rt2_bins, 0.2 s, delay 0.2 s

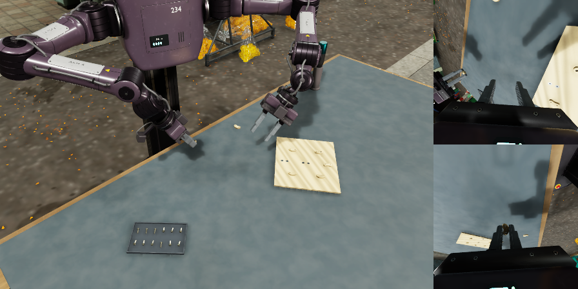R 428 -49 90, 0 56 -83, -100 -8 -5, 13. L 492 170 96, 0 -63 -78, 54 65 -53, 44. Base. Camera 1227 -329 772, -70 33 -64, 43 90 -1

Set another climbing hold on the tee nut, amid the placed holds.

0 131 135 137 163 115 136 230 121 105 136 95 130 127 153 128 128 128
